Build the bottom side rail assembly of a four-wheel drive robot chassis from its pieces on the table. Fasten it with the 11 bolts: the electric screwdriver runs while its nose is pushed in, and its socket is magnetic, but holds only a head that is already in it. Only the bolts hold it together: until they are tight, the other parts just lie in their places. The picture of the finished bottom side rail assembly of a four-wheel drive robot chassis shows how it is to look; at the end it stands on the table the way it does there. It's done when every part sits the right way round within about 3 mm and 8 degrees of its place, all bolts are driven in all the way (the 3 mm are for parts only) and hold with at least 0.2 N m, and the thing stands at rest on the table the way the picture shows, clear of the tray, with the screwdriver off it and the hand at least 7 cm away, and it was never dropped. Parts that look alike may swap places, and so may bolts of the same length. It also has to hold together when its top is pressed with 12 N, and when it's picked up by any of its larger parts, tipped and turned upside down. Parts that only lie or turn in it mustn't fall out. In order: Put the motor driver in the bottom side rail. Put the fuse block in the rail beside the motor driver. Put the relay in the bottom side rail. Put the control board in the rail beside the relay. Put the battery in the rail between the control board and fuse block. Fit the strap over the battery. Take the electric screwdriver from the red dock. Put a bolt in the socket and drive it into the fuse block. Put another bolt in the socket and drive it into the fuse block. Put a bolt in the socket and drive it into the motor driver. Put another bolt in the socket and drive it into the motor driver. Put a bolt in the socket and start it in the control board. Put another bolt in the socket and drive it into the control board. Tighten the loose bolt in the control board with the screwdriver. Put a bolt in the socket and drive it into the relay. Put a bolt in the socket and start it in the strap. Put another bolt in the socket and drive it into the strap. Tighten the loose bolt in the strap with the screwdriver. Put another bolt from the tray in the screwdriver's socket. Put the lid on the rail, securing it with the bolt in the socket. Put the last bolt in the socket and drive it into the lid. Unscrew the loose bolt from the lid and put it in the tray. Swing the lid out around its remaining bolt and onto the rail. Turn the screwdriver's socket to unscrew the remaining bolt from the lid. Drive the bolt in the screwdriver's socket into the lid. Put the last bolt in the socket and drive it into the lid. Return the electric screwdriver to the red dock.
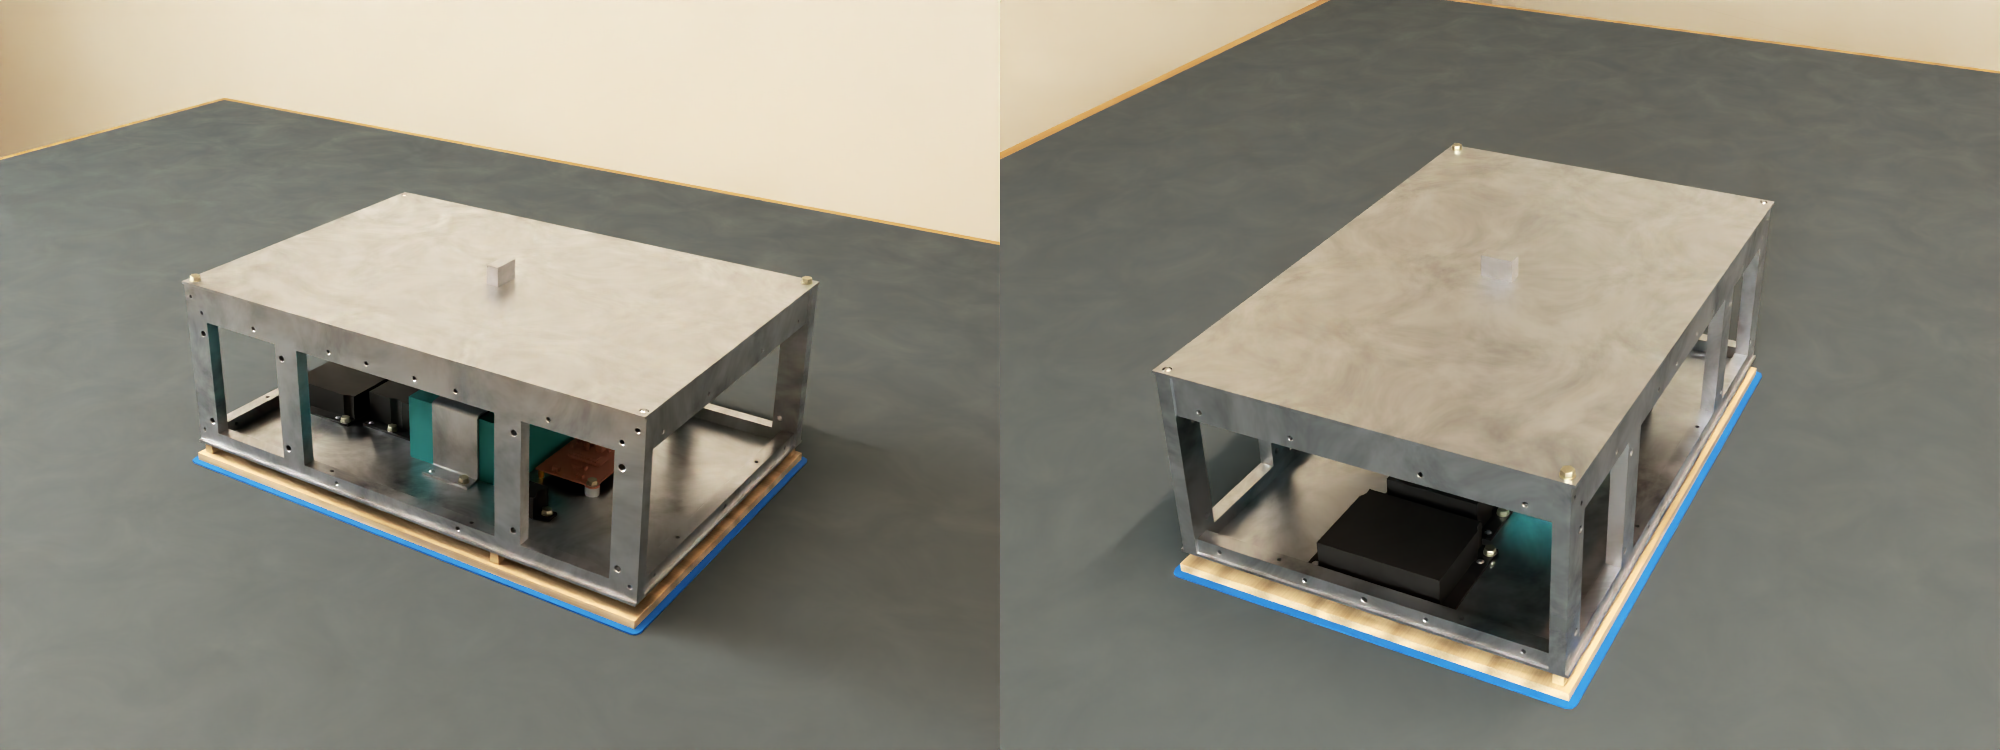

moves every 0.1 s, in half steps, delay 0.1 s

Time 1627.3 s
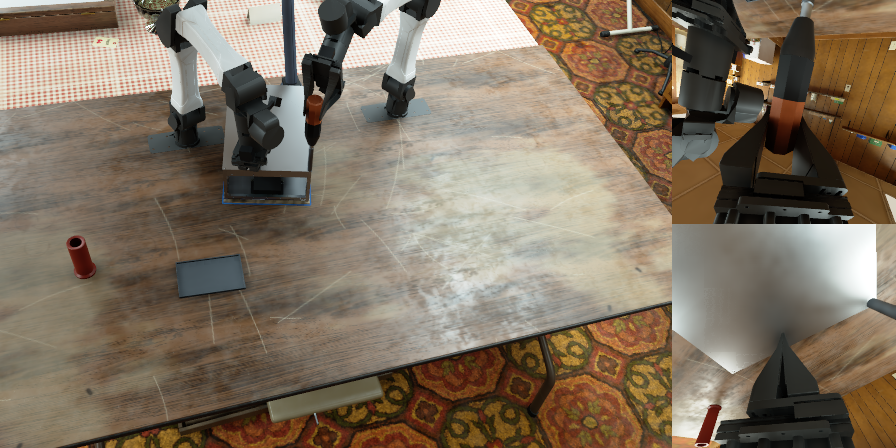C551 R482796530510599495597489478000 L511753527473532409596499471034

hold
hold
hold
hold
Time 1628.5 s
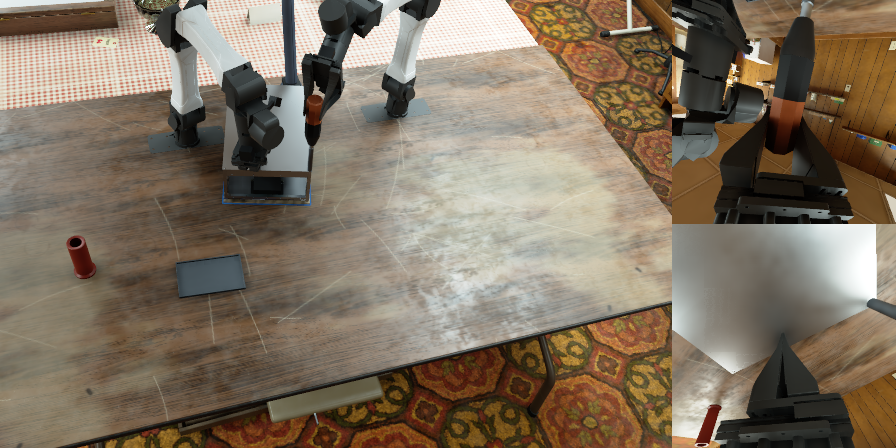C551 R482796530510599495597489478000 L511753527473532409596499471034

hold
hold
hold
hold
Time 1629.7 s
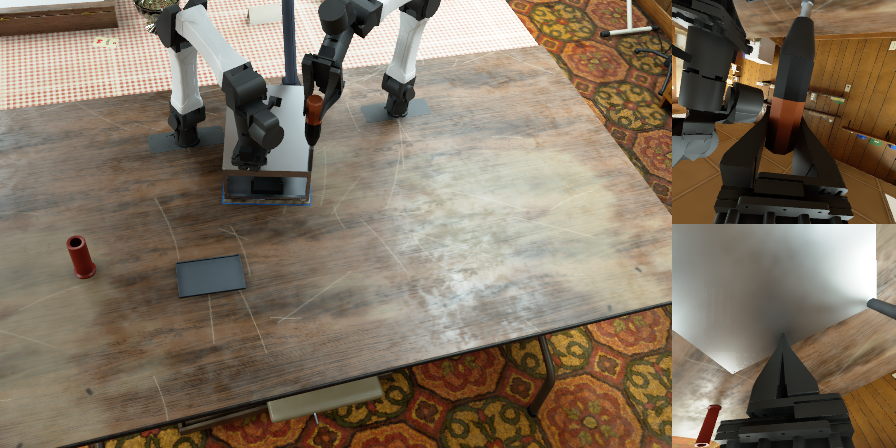C551 R482796530510599495597489478000 L511753527473532409596499471034

hold
hold
hold
hold
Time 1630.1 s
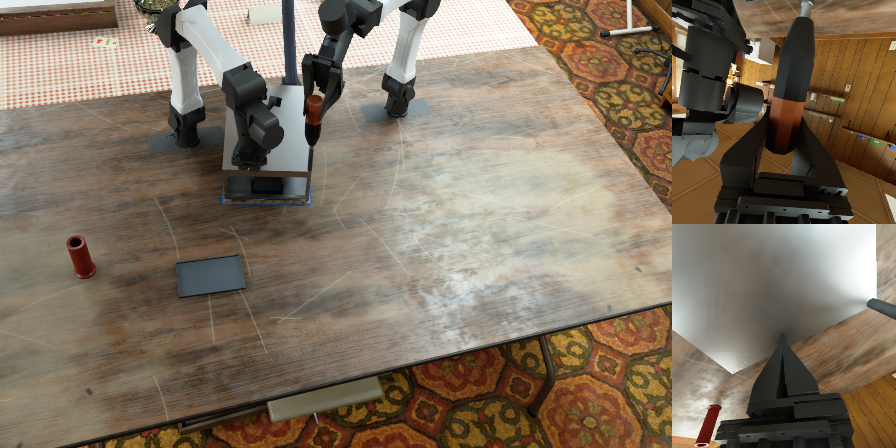C551 R482796530510599495597489478000 L511753527473532409596499471034

hold
hold
hold
hold
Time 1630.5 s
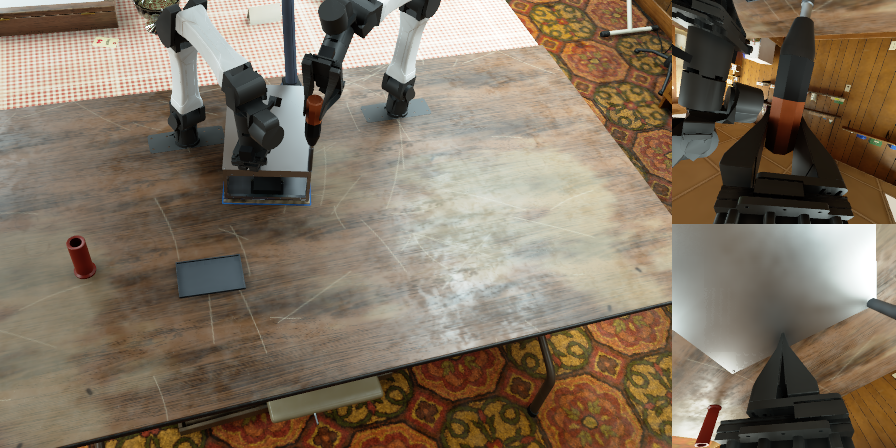C551 R482796530510599495597489478000 L511753527473532409596499471034

hold
hold
hold
hold
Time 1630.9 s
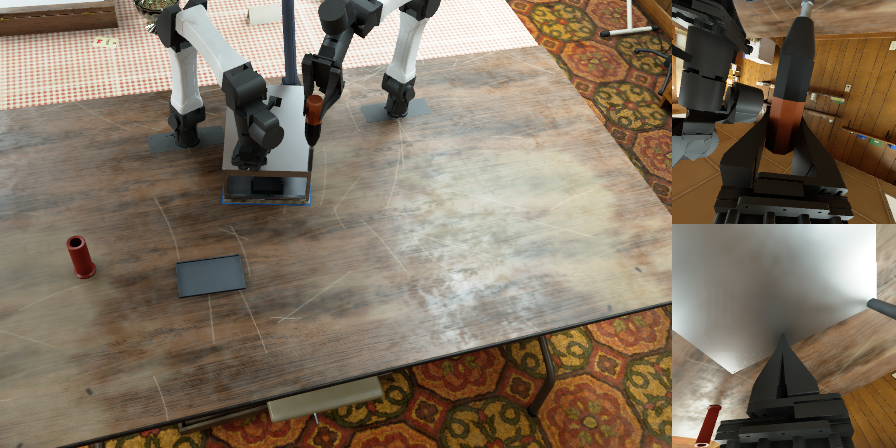C551 R482796530510599495597489478000 L511753527473532409596499471034

hold
hold
hold
hold
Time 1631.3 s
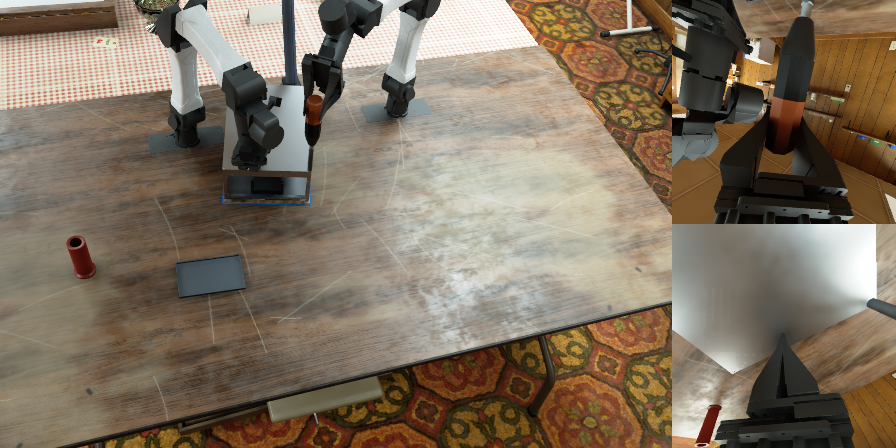C551 R482796530510599495597489478000 L511753527473532409596499471034

hold
hold
hold
hold
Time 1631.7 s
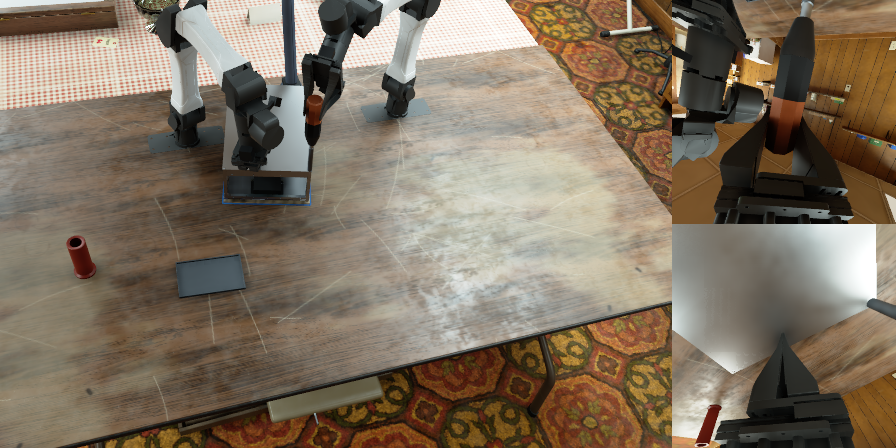C551 R482796530510599495597489478000 L511753527473532409596499471034

hold
hold
hold
hold
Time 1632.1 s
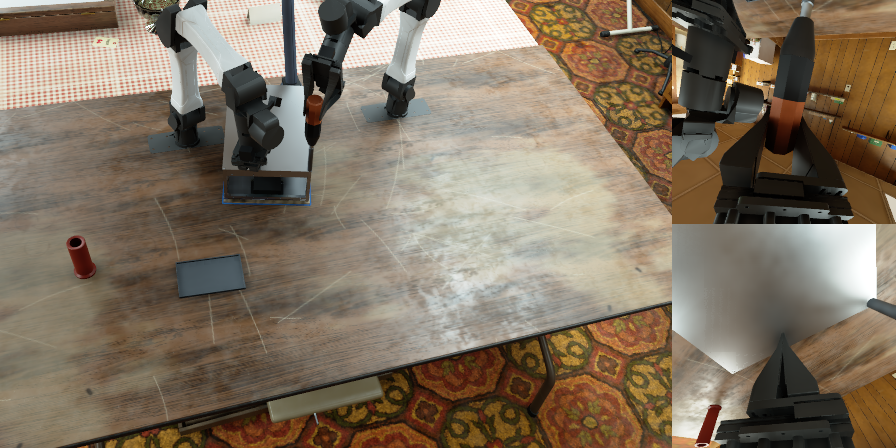C551 R482796530510599495597489478000 L511753527473532409596499471034

hold
hold
hold
hold
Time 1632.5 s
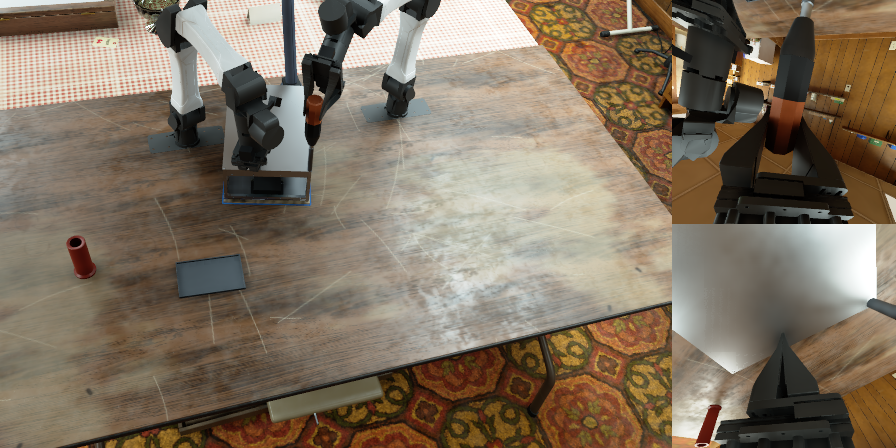C551 R482796530510599495597489478000 L511753527473532409596499471034

hold
hold
hold
hold
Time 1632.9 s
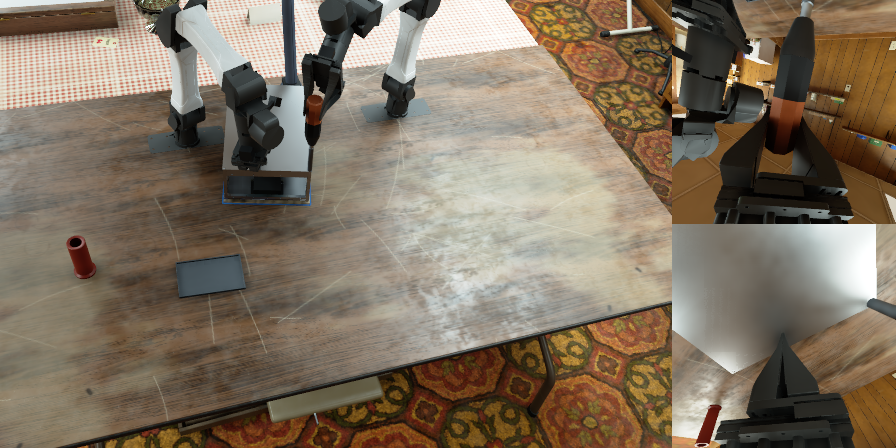C551 R482796530510599495597489478000 L511753527473532409596499471034

hold
hold
hold
hold
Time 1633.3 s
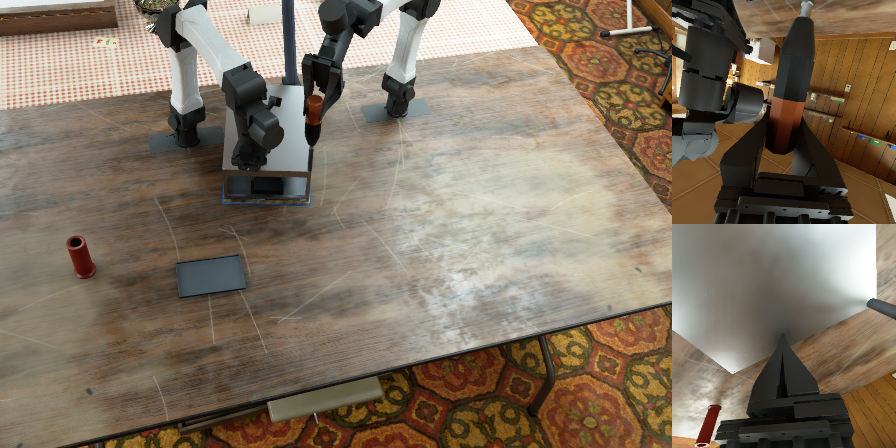C551 R482796530510599495597489478000 L511753527473532409596499471034

hold
hold
hold
hold
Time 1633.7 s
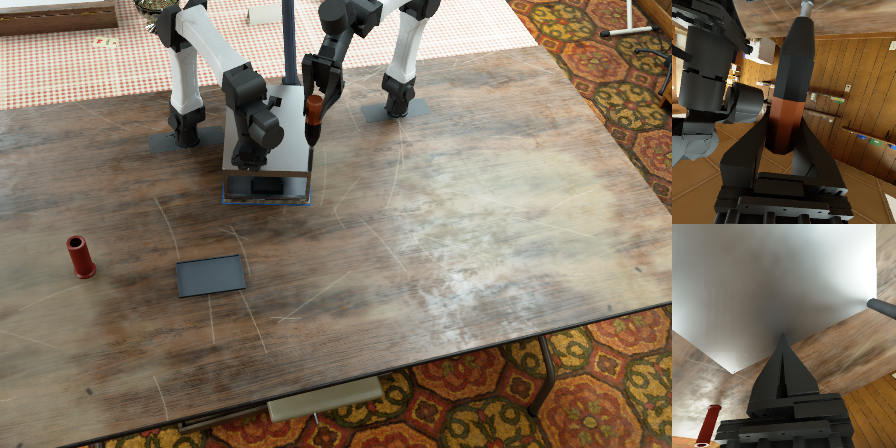C551 R482796530510599495597489478000 L511753527473532409596499471034

hold
hold
hold
hold
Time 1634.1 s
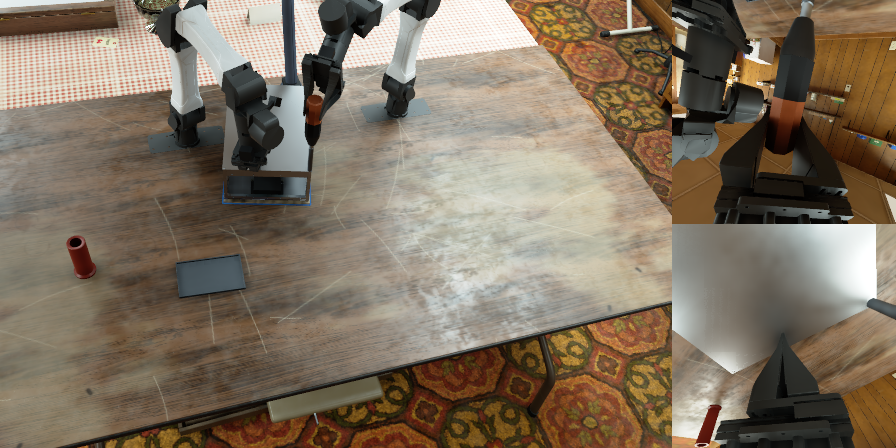C551 R482796530510599495597489478000 L511753527473532409596499471034

hold
hold
hold
hold
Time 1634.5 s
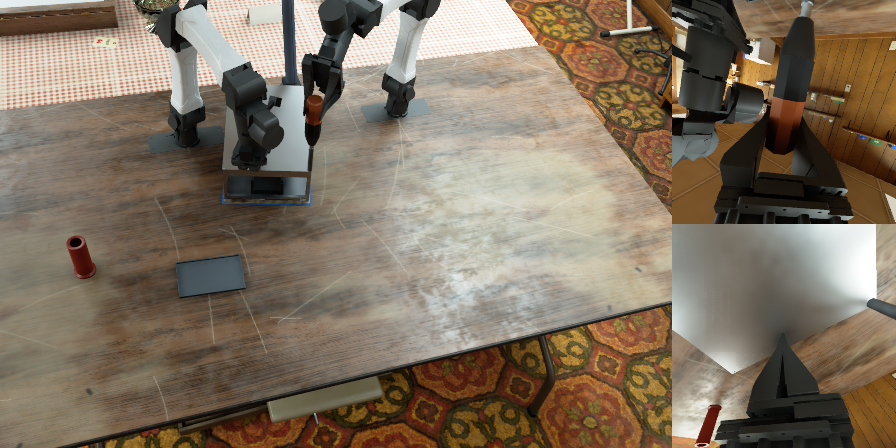C551 R482796530510599495597489478000 L511753527473532409596499471034

hold
hold
hold
hold
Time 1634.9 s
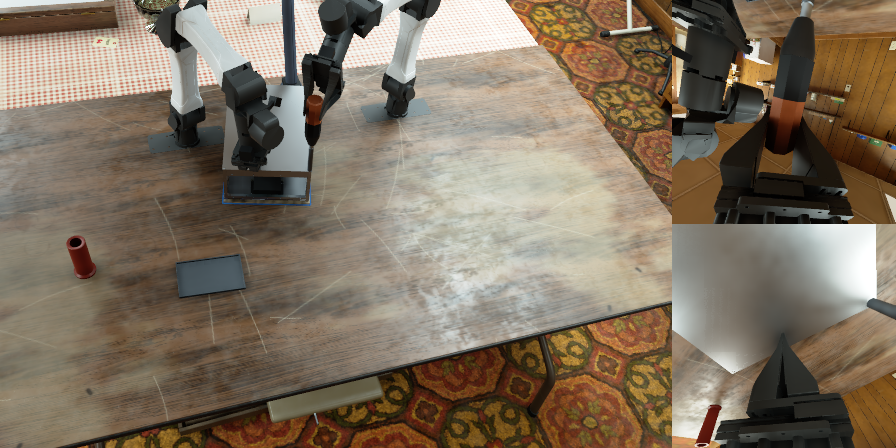C551 R482796530510599495597489478000 L511753527473532409596499471034

hold
hold
hold
hold
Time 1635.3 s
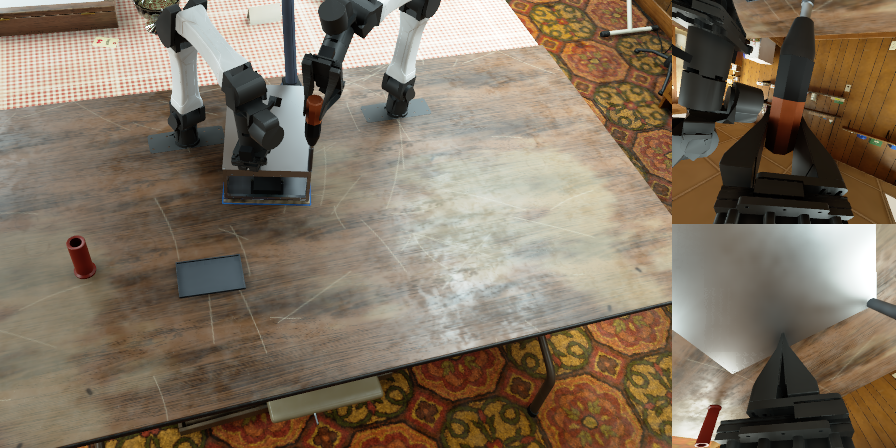C551 R482796530510599495597489477000 L511753527473532409596499471034

L481348466447494543500
L481348466447492543500
L484350465447488543500
L485352463450484542500
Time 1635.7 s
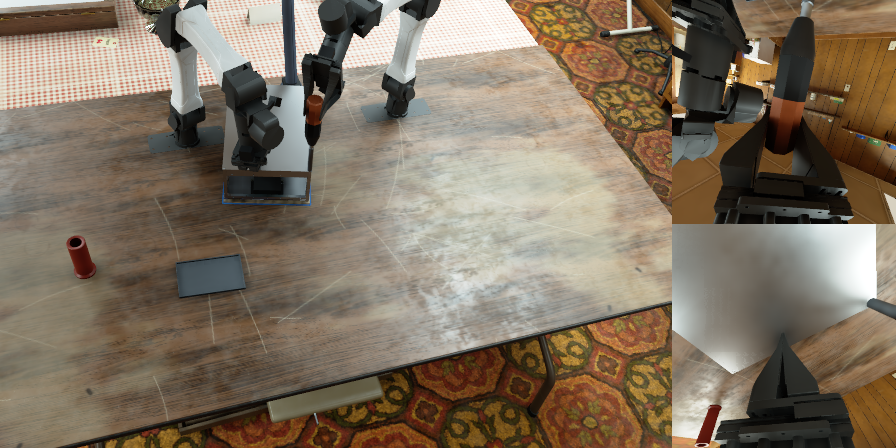C551 R482796530510599495597489477000 L511753527473532409596499472034

L488354462450482542500
L487356464450480542500
L487360464450478542500
L488362462452478541500
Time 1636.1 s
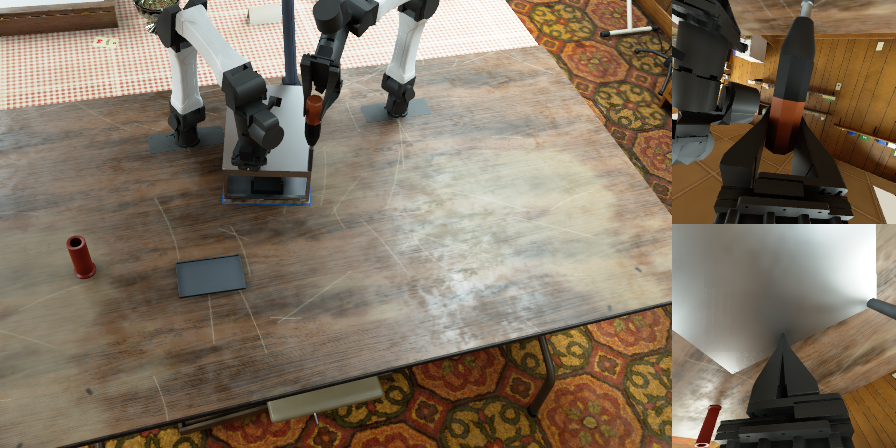C551 R482796530510599495597489477000 L511753527479532408598499478034

L489366463452478541500
L488368465453478539500
L488370465453478539500
L489372463454478537500
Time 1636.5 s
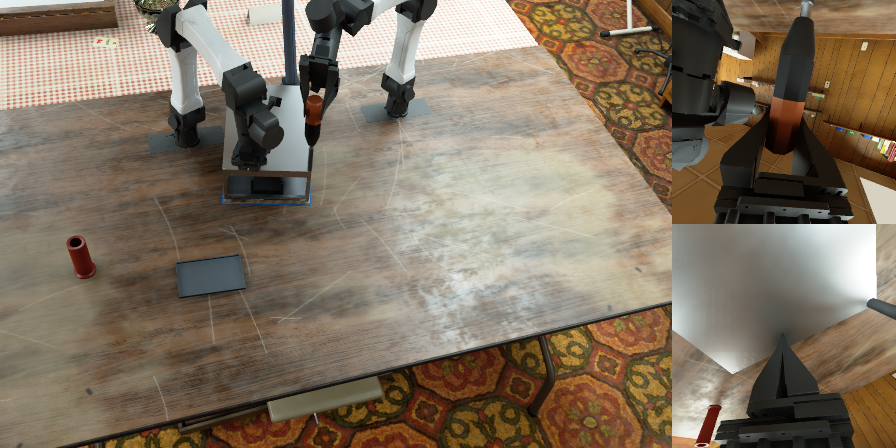C551 R482796530510599495597489477000 L511753527488532406599499487034

L489372463454478537500
L490374466454480537500
L490376466
hold
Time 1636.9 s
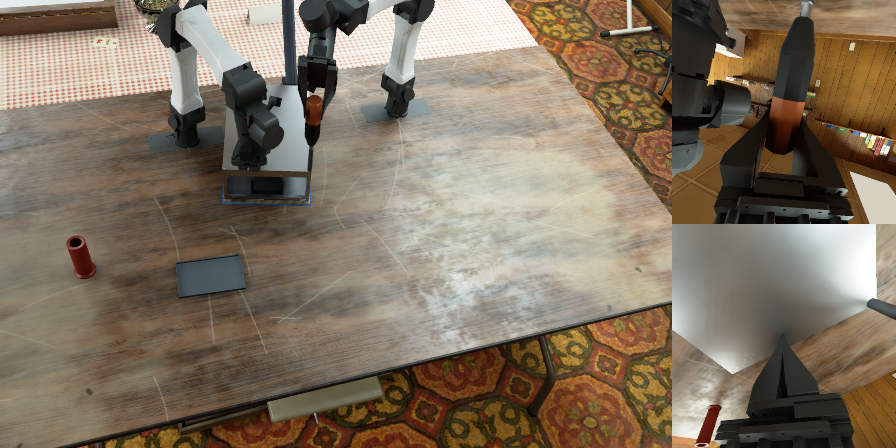C551 R482796530510599495597489477000 L511753527496533406600499495034

L488376465453488535500
hold
hold
hold
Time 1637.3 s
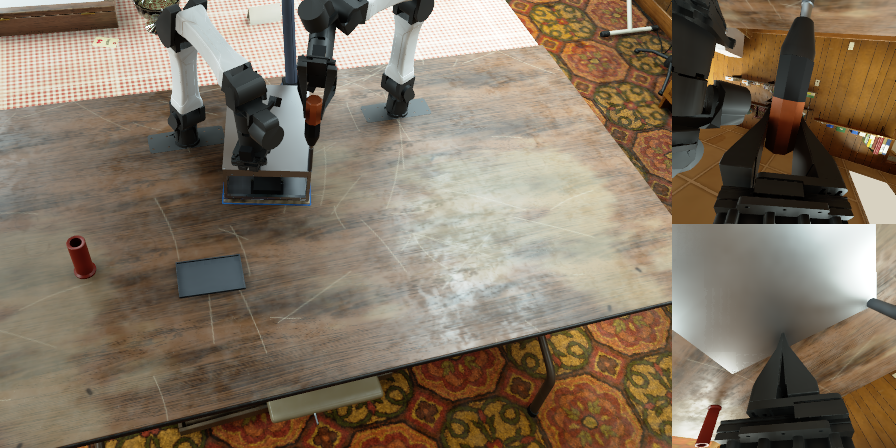C551 R482796530510599495597489477000 L511753527496533406600499495034

hold
hold
hold
hold
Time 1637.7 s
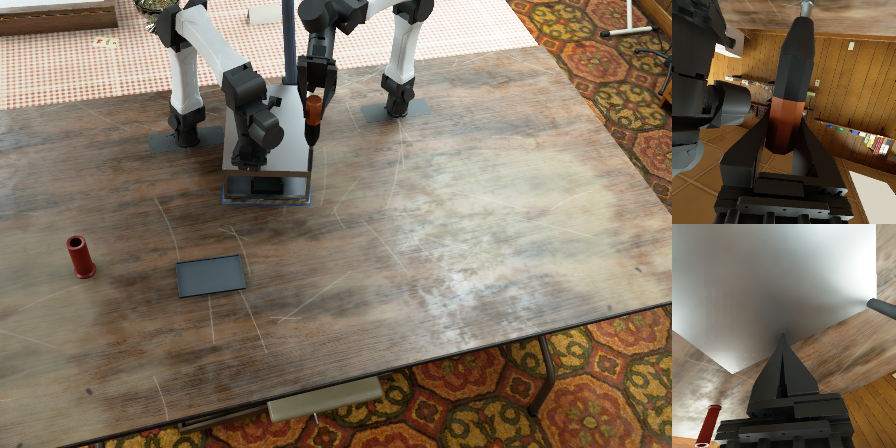C551 R482796530510599495597489477000 L511753527496533406600499495034

hold
hold
hold
hold
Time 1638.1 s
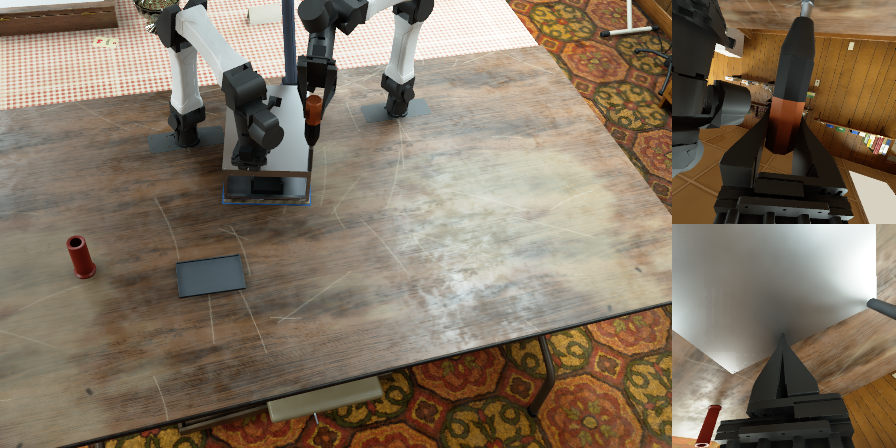C551 R482796530510599495597489477000 L511753527496533406600499495034

hold
hold
hold
hold
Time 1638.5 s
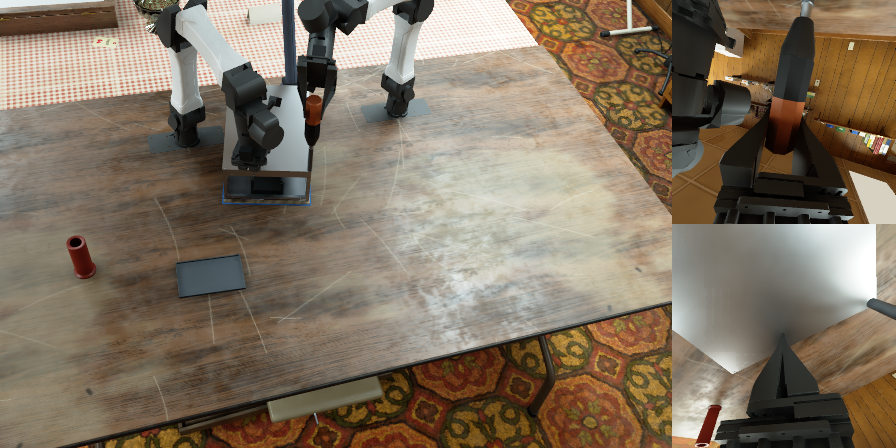C551 R482796530510599495597489477000 L511753527496533406600499495034

hold
hold
hold
hold
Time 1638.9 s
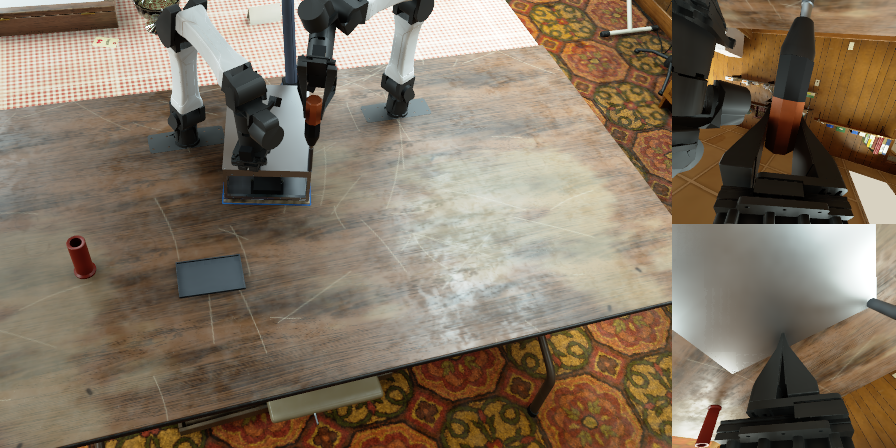C551 R482796530510599495597489477000 L511753527496533406600499495034

hold
hold
hold
hold
